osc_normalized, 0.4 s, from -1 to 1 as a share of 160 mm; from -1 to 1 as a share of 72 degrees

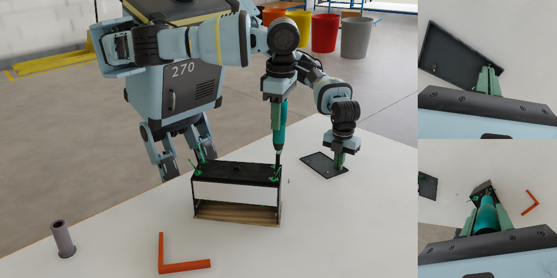R 600 -96 326, -2 -1 -100, 42 -91 0, 36. L 557 257 15, 0 -1 -100, 98 18 0, 2. Base. Camera 1143 -685 716, -72 50 -48, 60 80 -7

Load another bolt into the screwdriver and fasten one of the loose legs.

[-0.002, 0.006, -0.039, 0.000, 0.000, 0.000, 1.00, -0.003, -0.037, 0.071, -0.006, -0.005, -0.014, 1.00, 0.000, 0.000, 0.000]
